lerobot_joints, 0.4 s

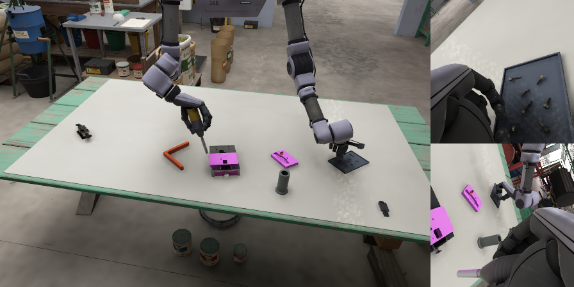R joints 2 4 116 53 -96 -98, 438 -140 237, 46 22 -86, -27 96 10, 26, tips 14 25 124, 22 66 126, 5 66 125, -12 59 122, -31 61 109. L joints 19 10 43 -13 -91 143, 361 456 14, 0 0 -100, 83 -56 0, 1, tips 15 -35 108, 22 -58 109, 5 -43 74, -11 -40 66, -27 -38 59. Torso joints 605. Base. Camera 1363 -162 827, -81 7 -58, 8 100 1
{"right_j1.pos": 1.8, "right_j2.pos": 3.9, "right_j3.pos": 116.4, "right_j4.pos": 52.6, "right_j5.pos": -95.5, "right_j6.pos": -97.8, "right_grip.pos": 27, "right_thumb_x.pos": 14.5, "right_thumb_y.pos": 25.5, "right_thumb_z.pos": 124.3, "right_index_x.pos": 22.2, "right_index_y.pos": 66.4, "right_index_z.pos": 125.7, "right_middle_x.pos": 5.0, "right_middle_y.pos": 66.1, "right_middle_z.pos": 124.5, "right_ring_x.pos": -11.9, "right_ring_y.pos": 59.3, "right_ring_z.pos": 121.8, "right_little_x.pos": -31.0, "right_little_y.pos": 60.8, "right_little_z.pos": 109.3, "left_j1.pos": 19.0, "left_j2.pos": 10.0, "left_j3.pos": 42.6, "left_j4.pos": -13.4, "left_j5.pos": -90.9, "left_j6.pos": 143.1, "left_grip.pos": 1, "left_thumb_x.pos": 15.4, "left_thumb_y.pos": -34.7, "left_thumb_z.pos": 108.2, "left_index_x.pos": 21.9, "left_index_y.pos": -57.9, "left_index_z.pos": 109.4, "left_middle_x.pos": 5.0, "left_middle_y.pos": -43.4, "left_middle_z.pos": 74.0, "left_ring_x.pos": -11.3, "left_ring_y.pos": -40.2, "left_ring_z.pos": 66.2, "left_little_x.pos": -27.1, "left_little_y.pos": -37.9, "left_little_z.pos": 59.2, "t1.pos": 605.3, "forward.pos": 0.0, "left.pos": 0.0, "turn_left.pos": 0.0}

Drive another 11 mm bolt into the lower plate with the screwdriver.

{"right_j1.pos": 1.8, "right_j2.pos": 3.9, "right_j3.pos": 116.4, "right_j4.pos": 52.6, "right_j5.pos": -95.6, "right_j6.pos": -97.6, "right_grip.pos": 12, "right_thumb_x.pos": 20.1, "right_thumb_y.pos": 64.5, "right_thumb_z.pos": 108.4, "right_index_x.pos": 20.2, "right_index_y.pos": 40.8, "right_index_z.pos": 115.0, "right_middle_x.pos": 5.0, "right_middle_y.pos": 53.1, "right_middle_z.pos": 119.5, "right_ring_x.pos": -12.0, "right_ring_y.pos": 59.3, "right_ring_z.pos": 121.8, "right_little_x.pos": -31.6, "right_little_y.pos": 61.6, "right_little_z.pos": 109.4, "left_j1.pos": 21.4, "left_j2.pos": 9.7, "left_j3.pos": 35.9, "left_j4.pos": -13.9, "left_j5.pos": -86.6, "left_j6.pos": 144.1, "left_grip.pos": 1, "left_thumb_x.pos": 15.3, "left_thumb_y.pos": -34.4, "left_thumb_z.pos": 108.6, "left_index_x.pos": 21.8, "left_index_y.pos": -57.9, "left_index_z.pos": 109.3, "left_middle_x.pos": 5.0, "left_middle_y.pos": -43.5, "left_middle_z.pos": 74.1, "left_ring_x.pos": -11.4, "left_ring_y.pos": -40.1, "left_ring_z.pos": 65.5, "left_little_x.pos": -27.2, "left_little_y.pos": -37.9, "left_little_z.pos": 59.3, "t1.pos": 605.4, "forward.pos": 0.2, "left.pos": 0.1, "turn_left.pos": 0.0}
